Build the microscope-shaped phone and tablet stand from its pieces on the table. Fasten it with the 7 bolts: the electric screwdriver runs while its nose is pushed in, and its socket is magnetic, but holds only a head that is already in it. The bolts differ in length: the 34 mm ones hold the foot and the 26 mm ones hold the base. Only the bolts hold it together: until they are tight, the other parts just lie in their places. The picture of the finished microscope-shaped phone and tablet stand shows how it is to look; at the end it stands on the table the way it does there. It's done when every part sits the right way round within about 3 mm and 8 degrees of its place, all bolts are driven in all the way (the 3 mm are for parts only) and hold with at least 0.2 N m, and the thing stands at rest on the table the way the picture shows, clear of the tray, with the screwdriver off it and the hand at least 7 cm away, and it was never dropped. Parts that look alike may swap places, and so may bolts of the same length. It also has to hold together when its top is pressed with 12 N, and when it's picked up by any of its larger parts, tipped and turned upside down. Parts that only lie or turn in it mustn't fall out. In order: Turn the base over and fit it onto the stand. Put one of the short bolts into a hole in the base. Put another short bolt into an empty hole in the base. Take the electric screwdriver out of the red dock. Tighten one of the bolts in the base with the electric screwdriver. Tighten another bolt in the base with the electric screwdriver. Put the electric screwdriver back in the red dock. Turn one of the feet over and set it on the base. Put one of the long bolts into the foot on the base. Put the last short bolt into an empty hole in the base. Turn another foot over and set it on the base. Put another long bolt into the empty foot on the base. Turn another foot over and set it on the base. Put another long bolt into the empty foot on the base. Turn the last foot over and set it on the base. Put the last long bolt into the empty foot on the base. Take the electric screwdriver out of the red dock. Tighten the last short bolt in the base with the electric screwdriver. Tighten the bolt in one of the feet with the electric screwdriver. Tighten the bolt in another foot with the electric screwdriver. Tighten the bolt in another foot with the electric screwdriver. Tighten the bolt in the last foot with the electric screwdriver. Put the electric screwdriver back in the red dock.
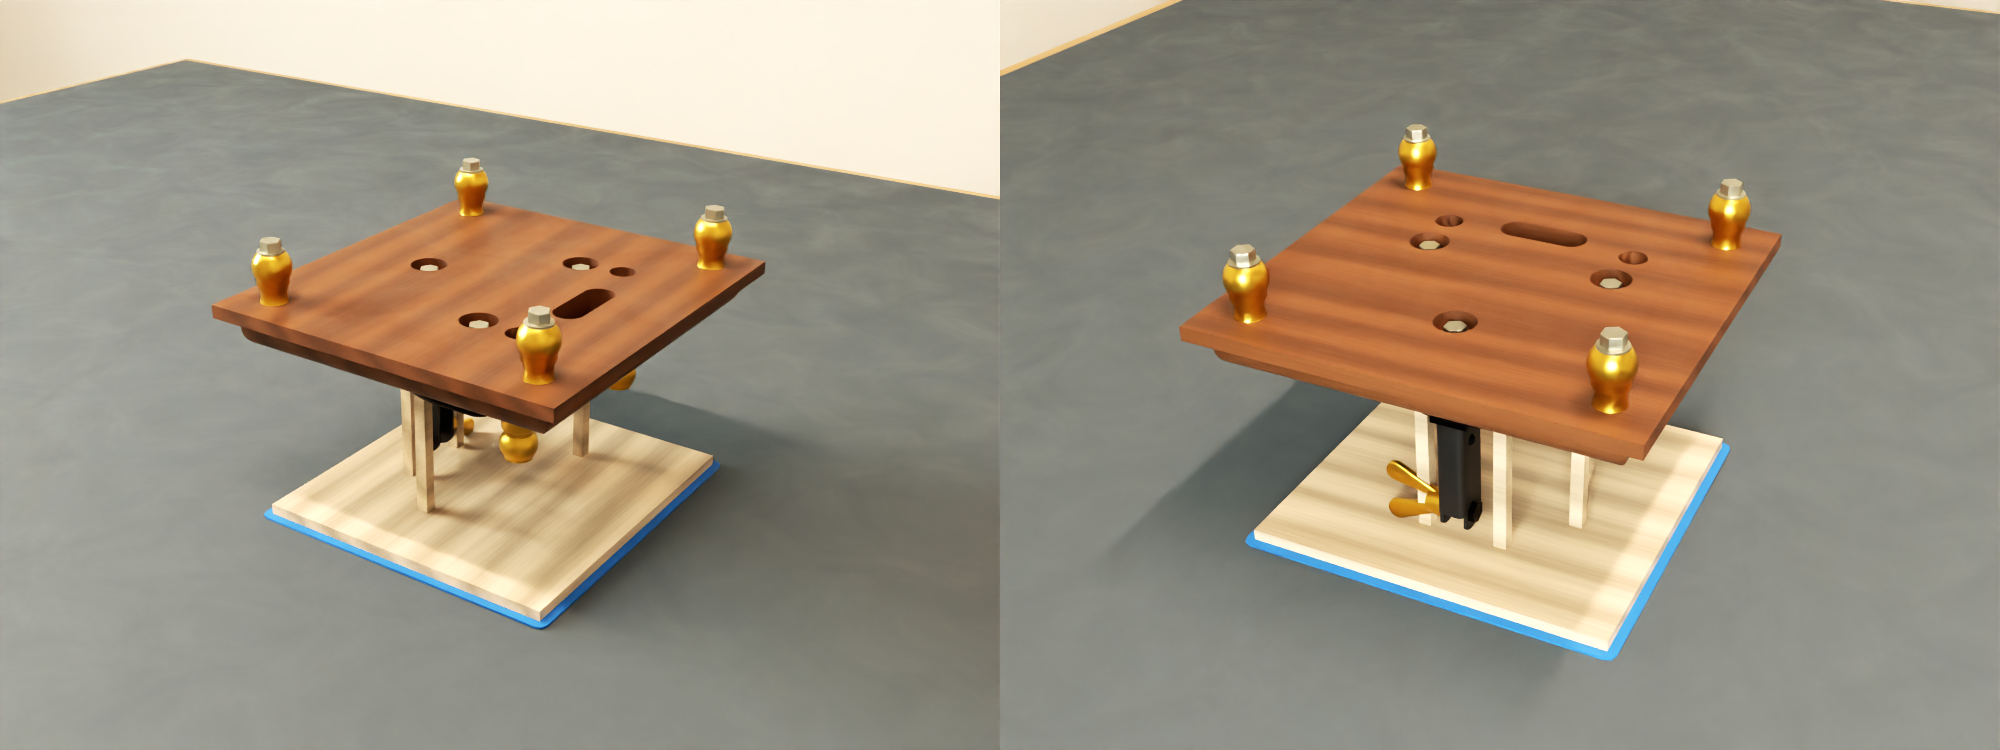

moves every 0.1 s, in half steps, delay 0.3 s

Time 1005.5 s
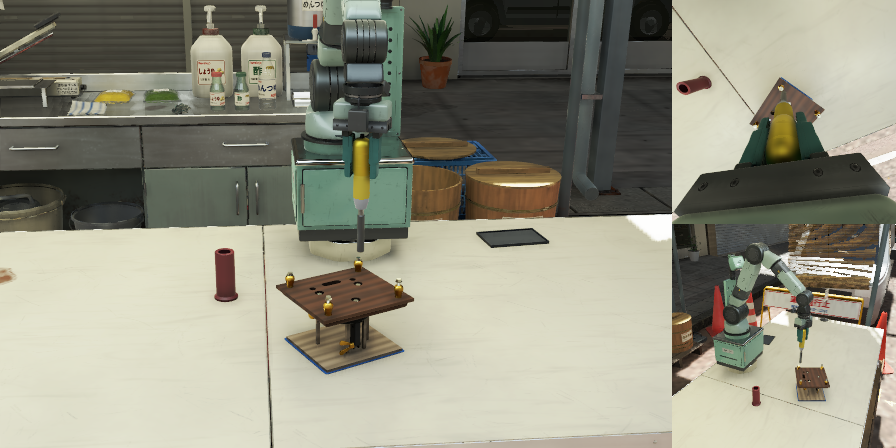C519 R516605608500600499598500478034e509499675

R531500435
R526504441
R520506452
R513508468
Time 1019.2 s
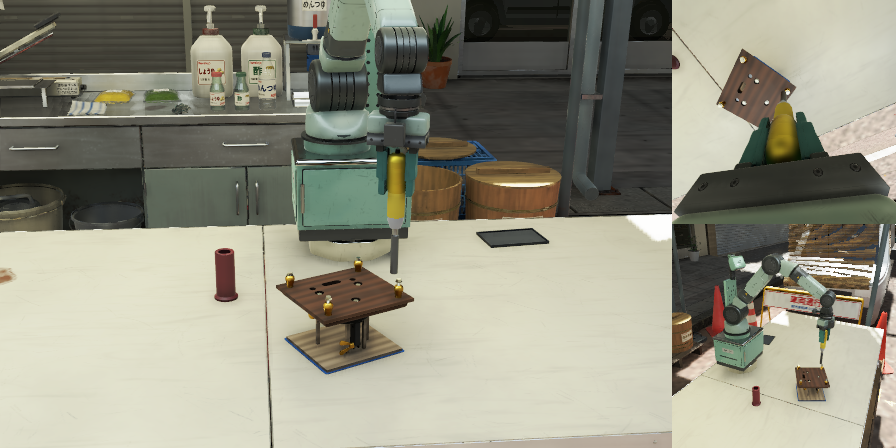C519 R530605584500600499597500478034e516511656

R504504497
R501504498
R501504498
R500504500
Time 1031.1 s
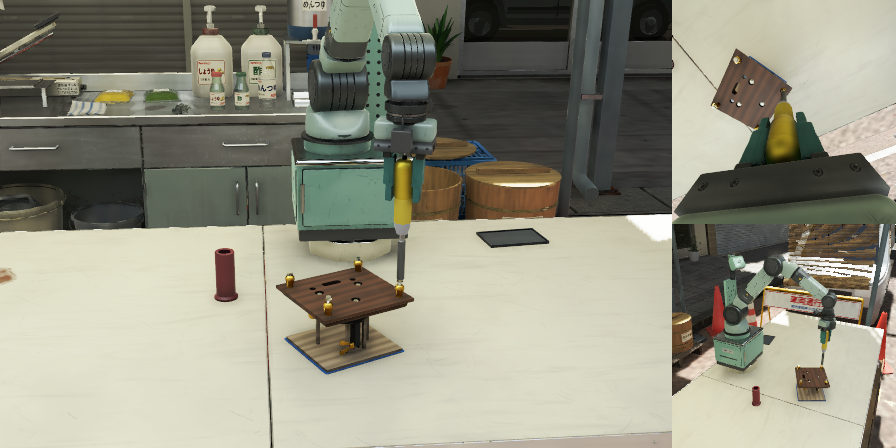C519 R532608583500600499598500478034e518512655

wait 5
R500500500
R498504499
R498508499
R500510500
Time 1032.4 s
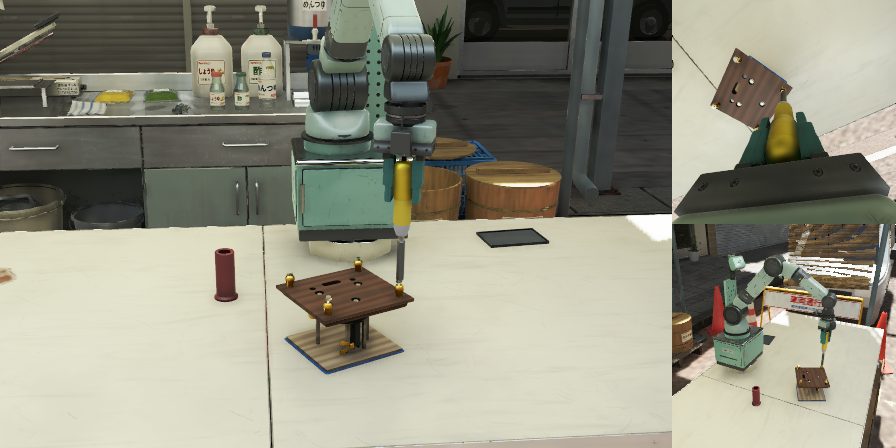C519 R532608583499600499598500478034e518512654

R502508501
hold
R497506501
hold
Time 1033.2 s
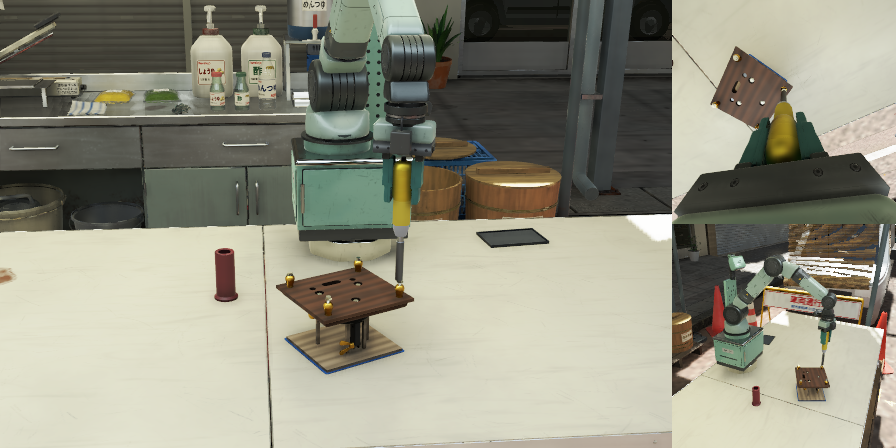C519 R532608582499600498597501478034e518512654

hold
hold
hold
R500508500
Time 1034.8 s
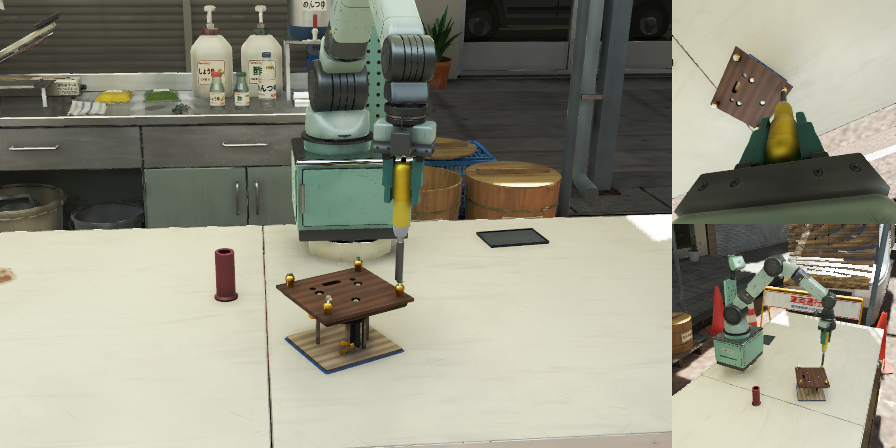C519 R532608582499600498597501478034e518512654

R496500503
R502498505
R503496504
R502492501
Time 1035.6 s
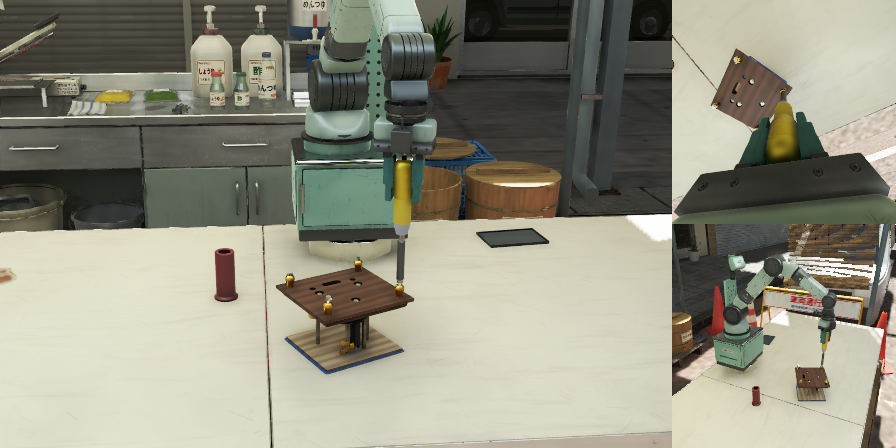C519 R532607583500600499598500478034e517512655

hold
R500496500
hold
hold
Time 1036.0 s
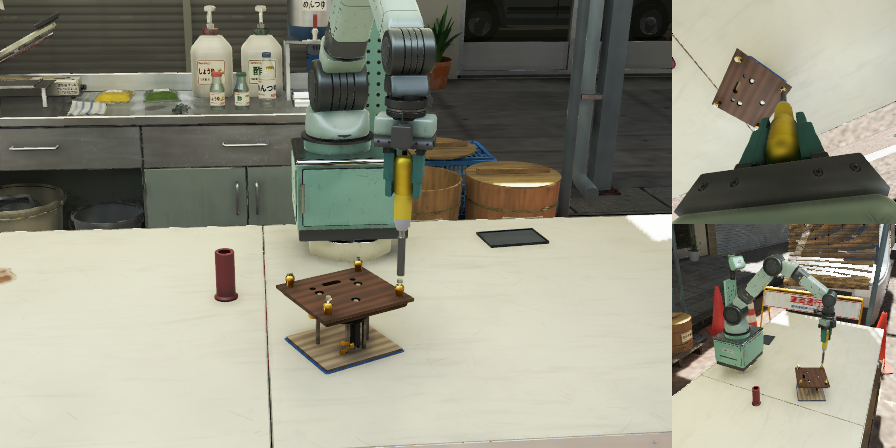C519 R532605583500600499598500478034e517512655

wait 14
R500494500
R497488501
R493486501
R487488499
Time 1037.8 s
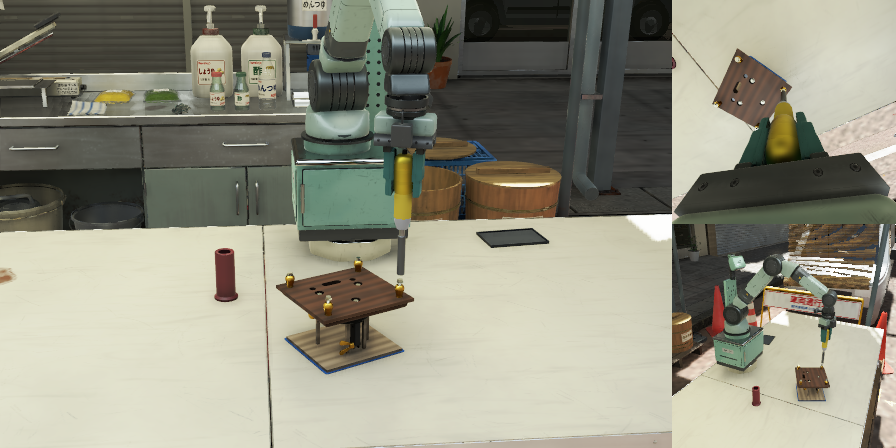C519 R532605583500600499598500478034e517512655

R480494498
R478502499
R482506499
R489504499498500499500
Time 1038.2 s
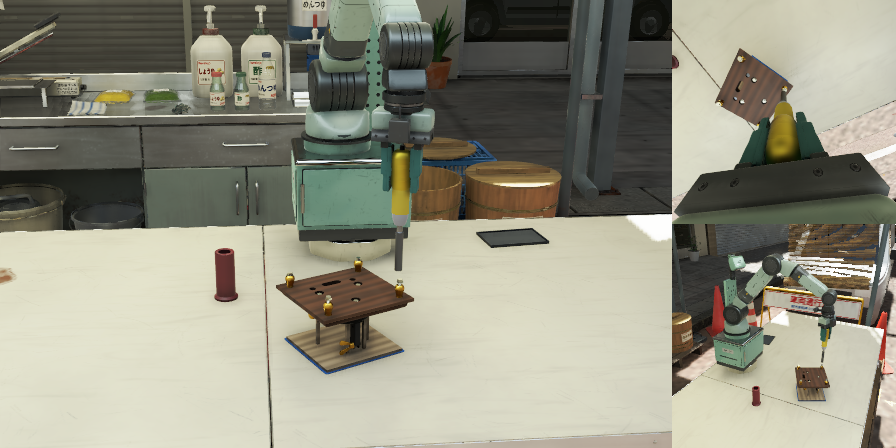C519 R531603583500600499598500478034e516511656

hold
hold
hold
R499500502
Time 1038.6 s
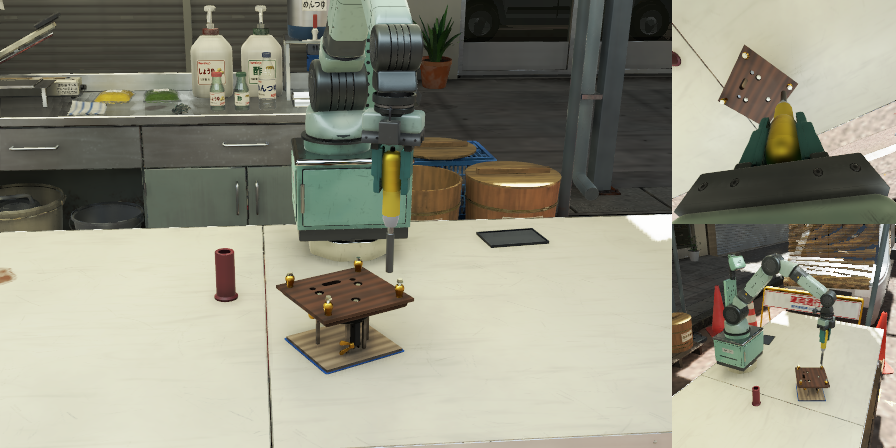C519 R527604582500600499598500478034e515511656

hold
R500498500
hold
hold
hold
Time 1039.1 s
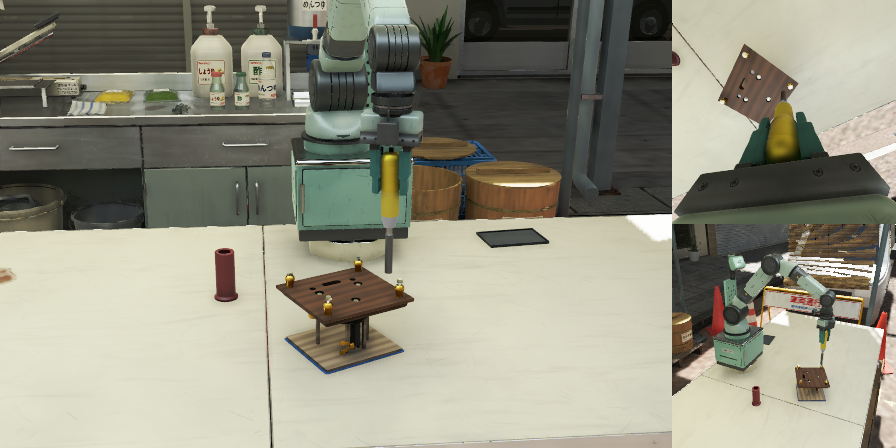C519 R527604582500600498598500478034e515511656

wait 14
R504500500
R509502500
R511502501
R509502500
R509502500
R511502501
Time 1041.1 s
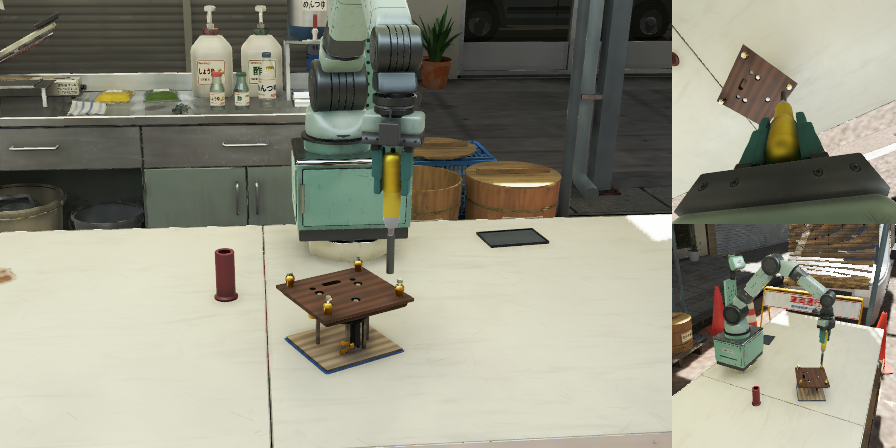C519 R528605582500600498598500478034e515511656

R512500502
R510500503
R508500502
R504504500
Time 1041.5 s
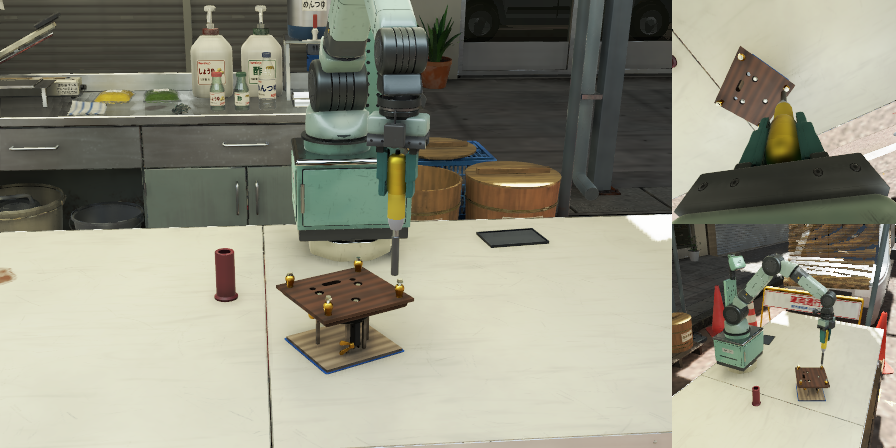C519 R530605583500600498597500478034e516511656

R504506500
R502506501
R502504501
R500504500
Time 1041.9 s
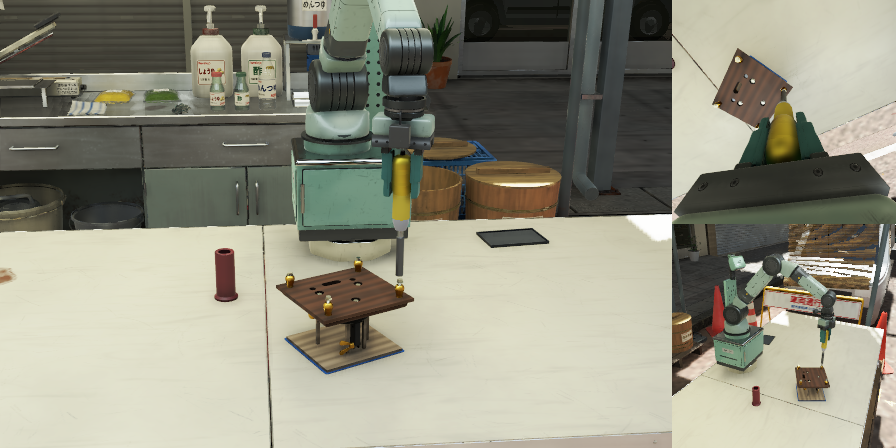C519 R532606583500600498598500478034e517511656

R500504500
hold
R500498500
hold
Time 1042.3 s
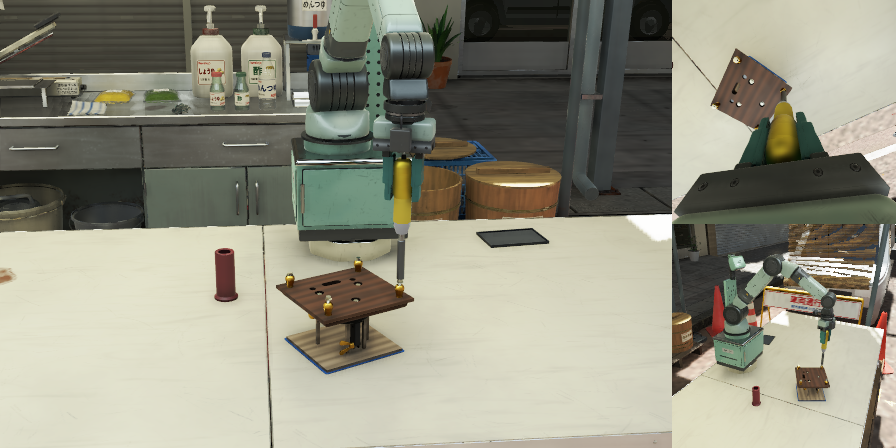C519 R532608583500600498598500478034e517512655

hold
hold
hold
hold
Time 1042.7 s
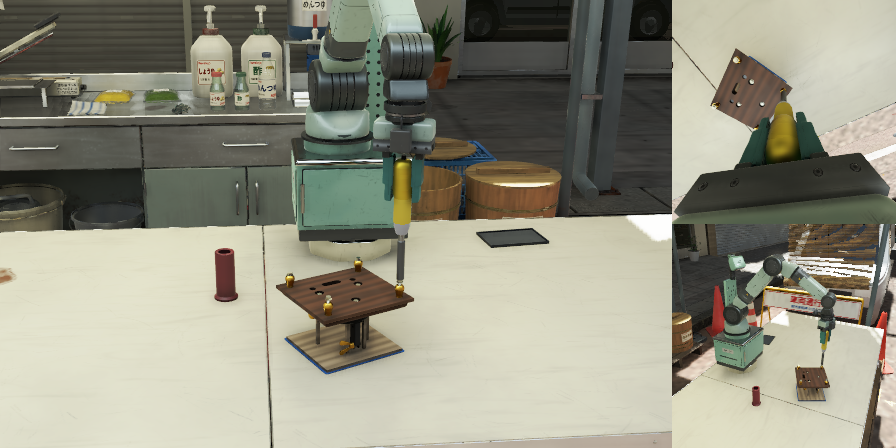C519 R532608583500600498598500478034e517512655

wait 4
R500500500
R500504500
R500508500
R500510500
hold
hold
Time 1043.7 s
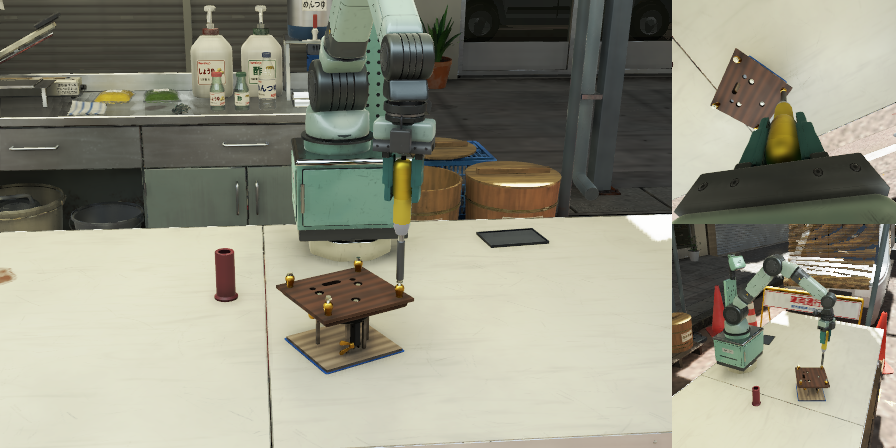C519 R532608583500600498597500478034e517512655

hold
R500504500
R500506500
hold
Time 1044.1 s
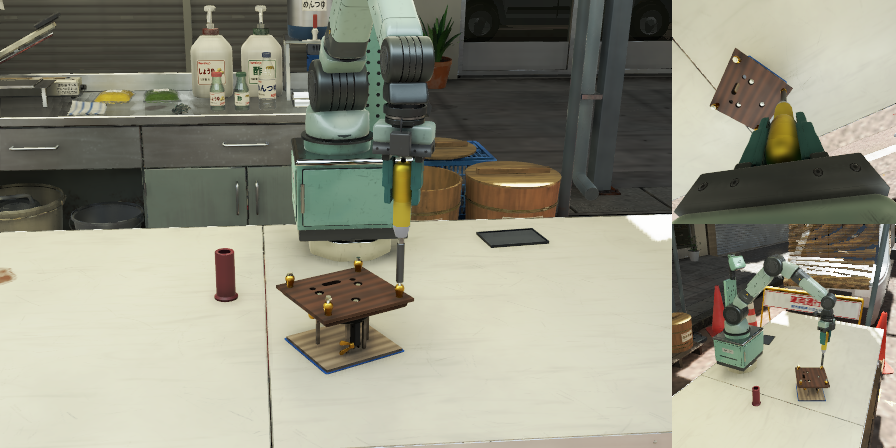C519 R532609583500600498598500478034e517512655

hold
R500506500
hold
R500506500
R500506500
hold
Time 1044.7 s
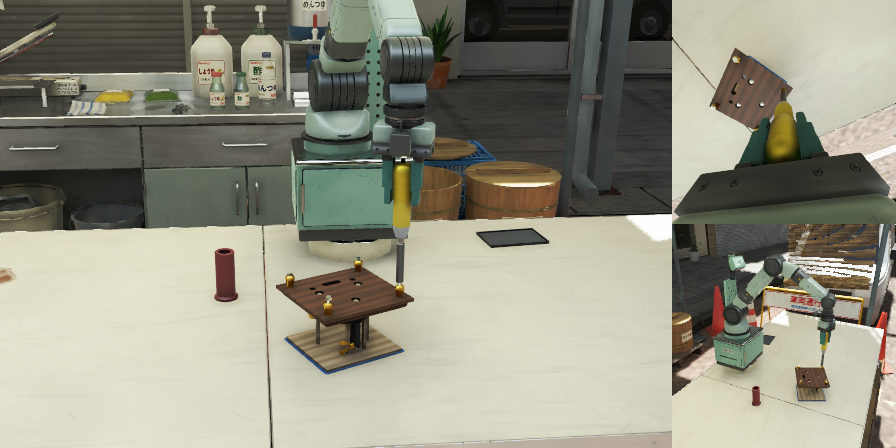C519 R532609583500600498598500478034e517512654

hold
R500506500
hold
R500506500
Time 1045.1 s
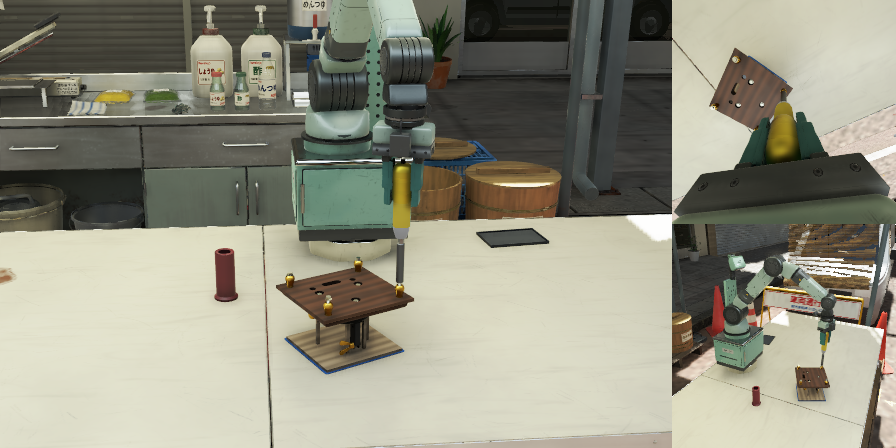C519 R532609583500600498598500478034e517512654

hold
R500506500
hold
R500506500
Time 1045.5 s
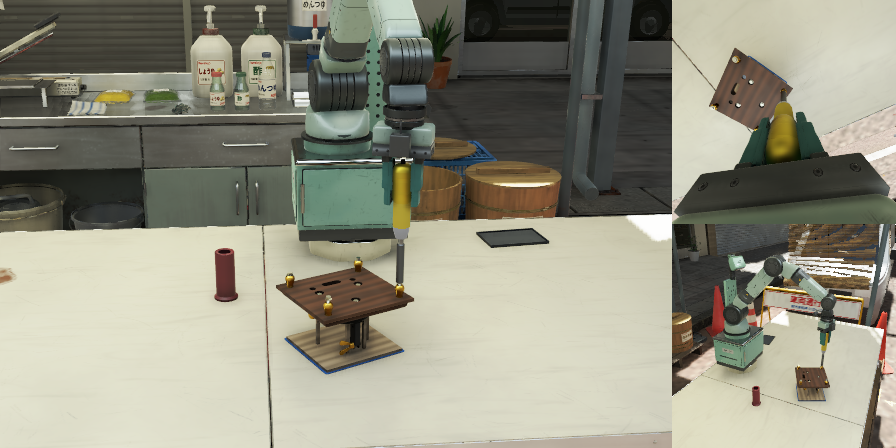C519 R532609583500600498598500478034e517512654

hold
R500506500
hold
hold
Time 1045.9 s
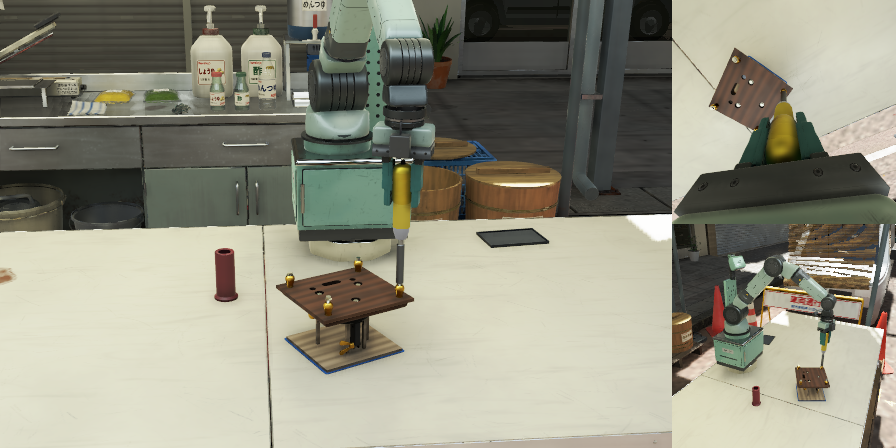C519 R532610583500600498598500478034e517512654

hold
hold
hold
R500506500
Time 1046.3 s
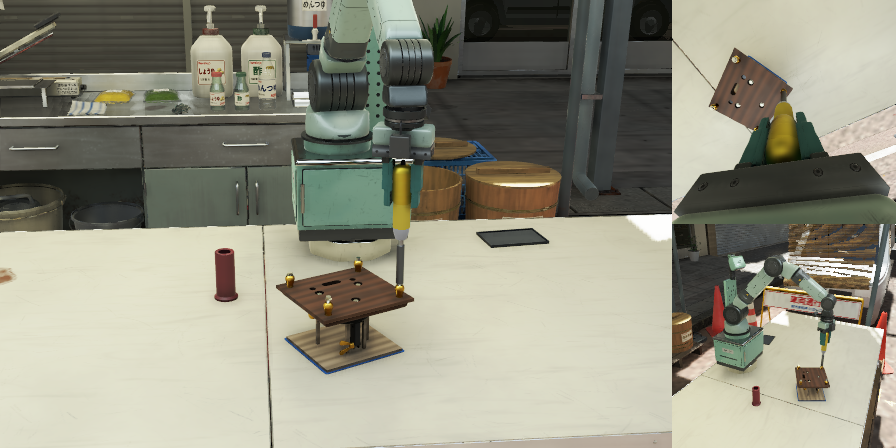C519 R532610583500600498598500478034e517512654

R500508500
hold
R500508500
hold
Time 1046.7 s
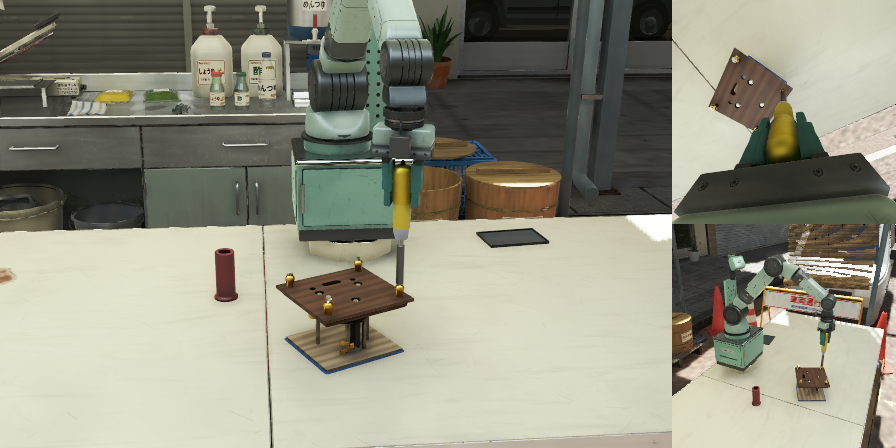C519 R532610583500600498598500478034e517513654

R500508500
R500508500
hold
R500508500
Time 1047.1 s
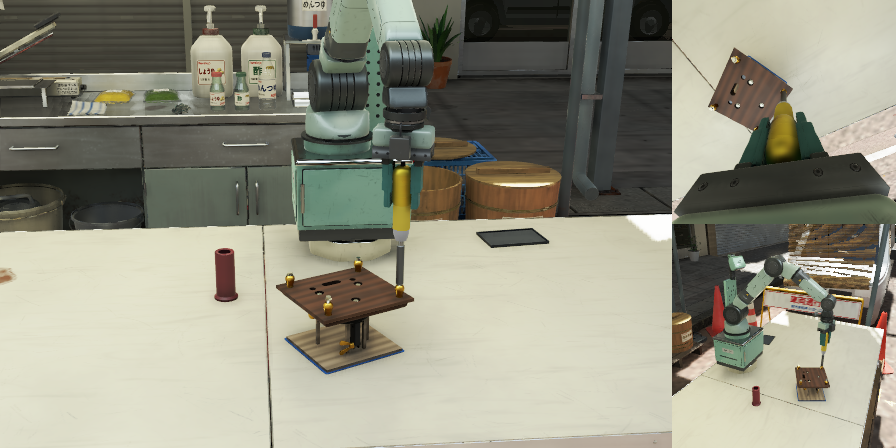C519 R532610583500600499598500478034e517513654

hold
R500510500
hold
hold
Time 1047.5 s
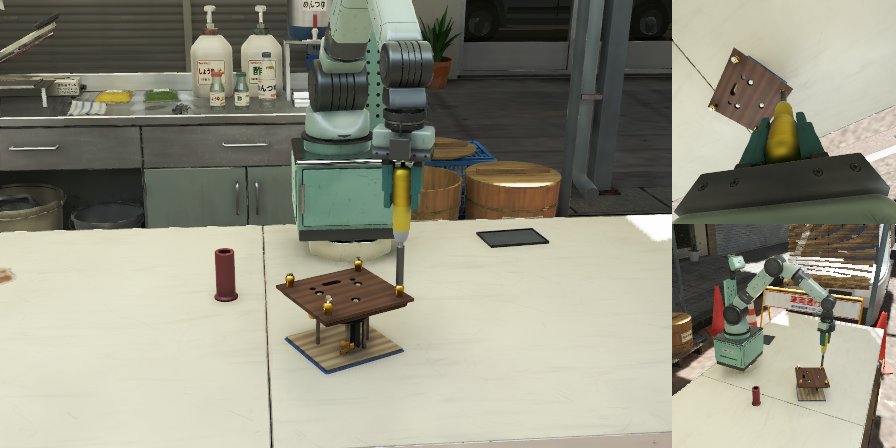C519 R532611583500600499598500478034e517513654

hold
hold
R500510500
hold
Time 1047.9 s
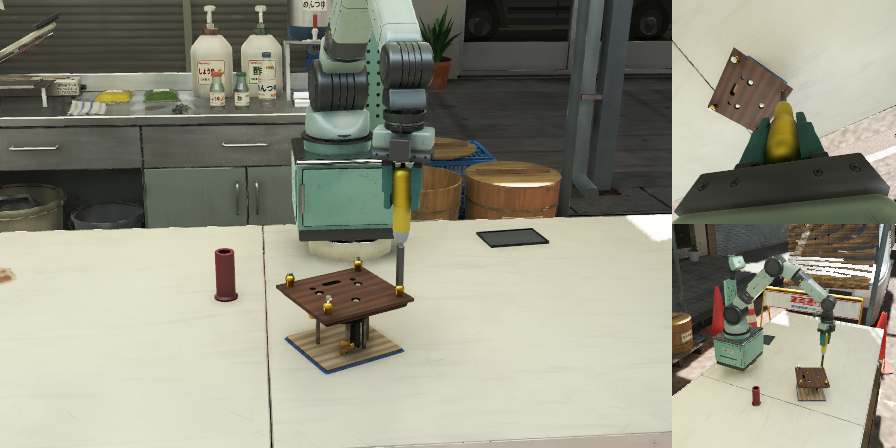C519 R532611583500600499598500478034e517513654

hold
hold
hold
hold
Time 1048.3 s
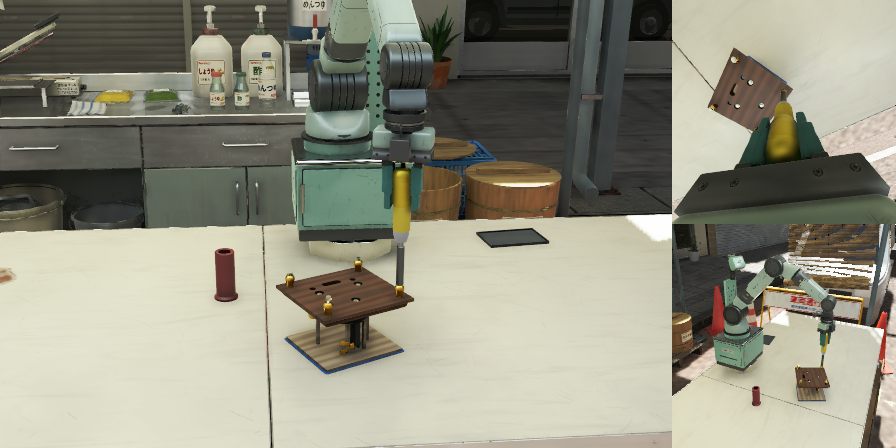C519 R532611583500600499598500478034e517513654

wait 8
R500506500
R500502500
R500500500
R501498498
R501494498
R501492498
R501490498
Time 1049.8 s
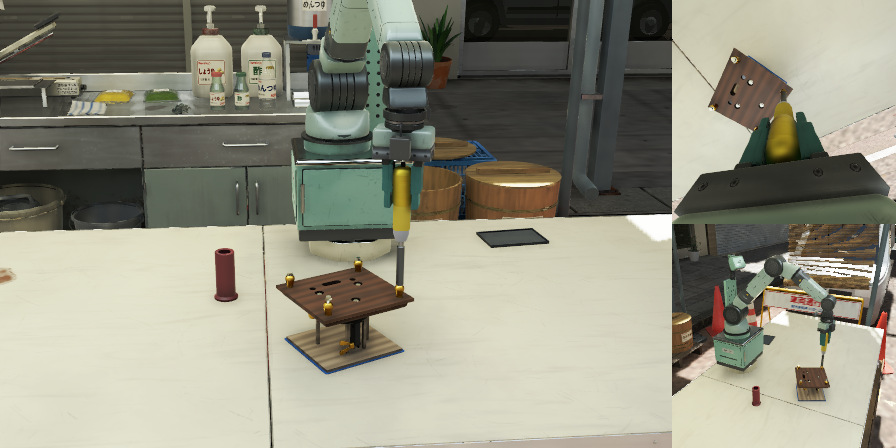C519 R532610583500600499598500478034e517513654

R501486498
R501486498
hold
hold
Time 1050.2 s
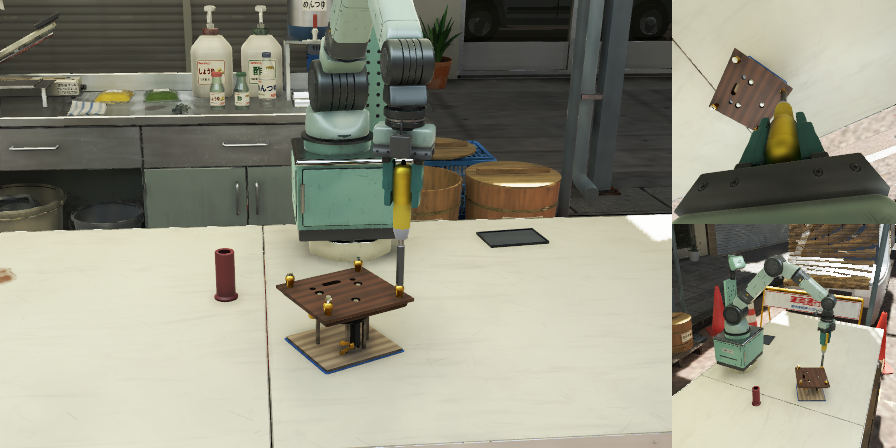C519 R532609583500600499598500478034e517513654

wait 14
R500494500
R497488501
R487478495
R476472486
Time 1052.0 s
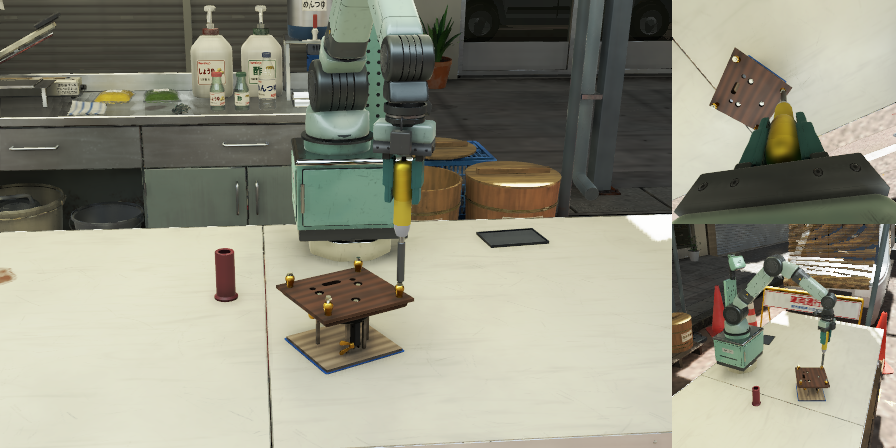C519 R532608583500600498598500478034e517512655

R459474475
R444482464
R432488458
R428494457
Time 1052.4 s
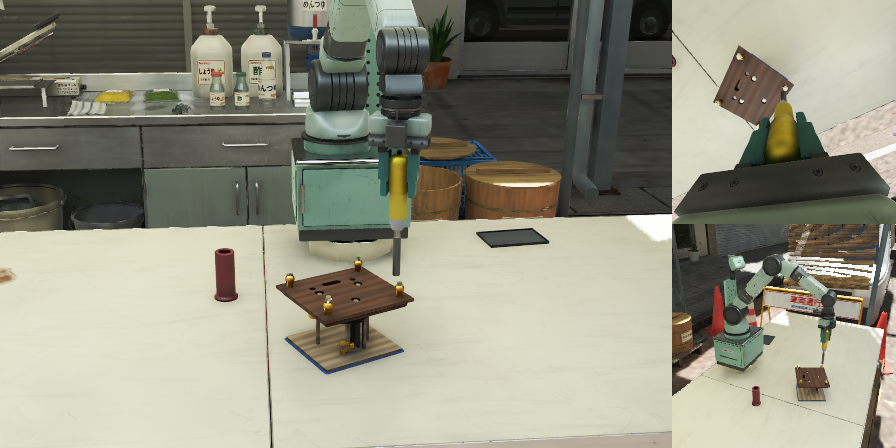C519 R530604581500600498597500478034e516511655

R429498458
R429502456
R433506456
R440508460501500503500
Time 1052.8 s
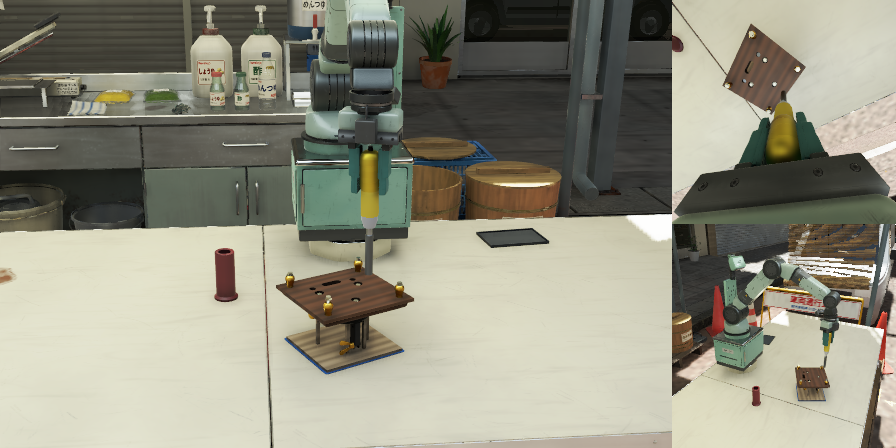C519 R516602573500600499598500478034e511515650

R456508471
R470506481
R483504489
R490502494
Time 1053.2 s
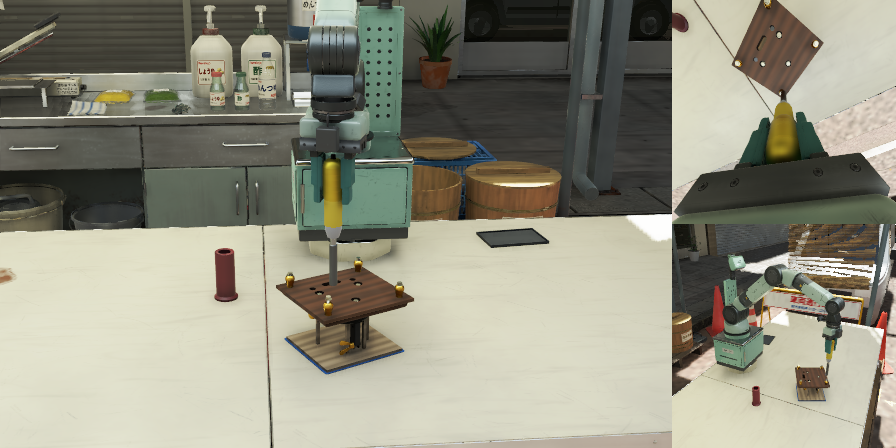C519 R502603564500600499598500478034e505521643

hold
hold
hold
hold
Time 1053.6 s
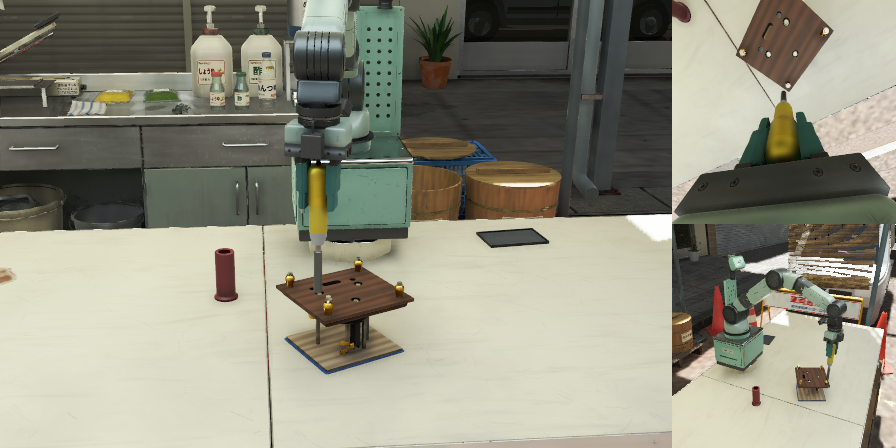C519 R498605561499600499598501478034e503524641

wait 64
R502498501
R505500503
R509500505
R509500505
R509500505
R510502506
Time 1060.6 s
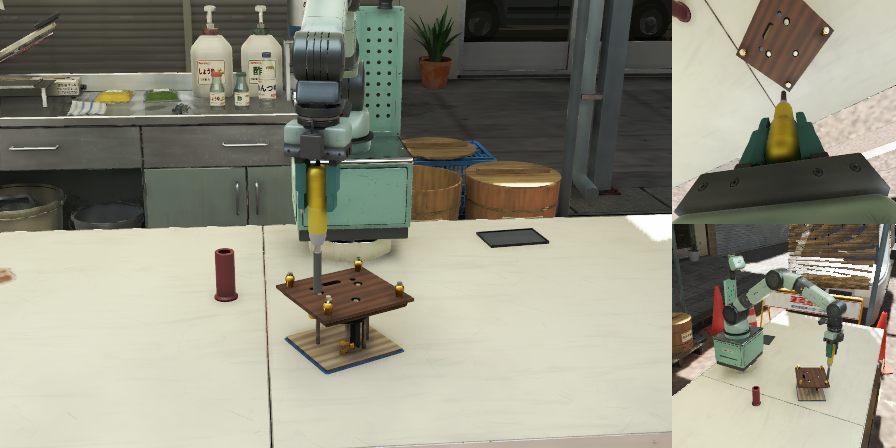C519 R498605562499600499597501478034e503524641

R510502506
R509500505
R509500505
R509502505
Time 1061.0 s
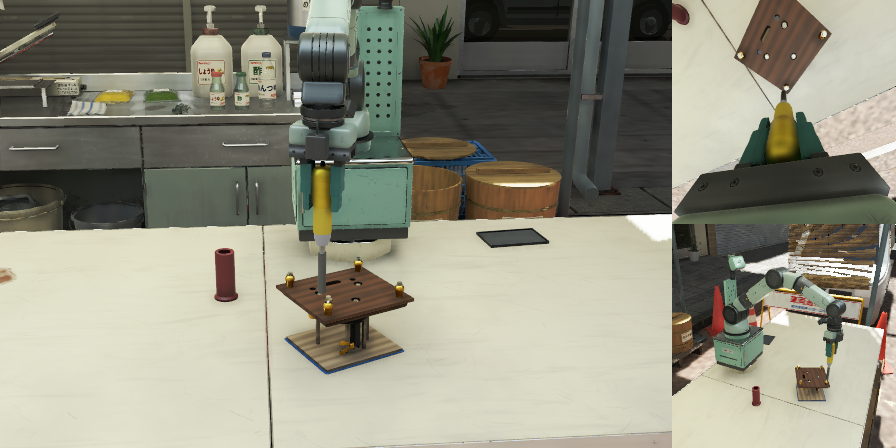C519 R500605563499600499597501478034e504523642

R505504503
R502504501
R502504501
R502504501
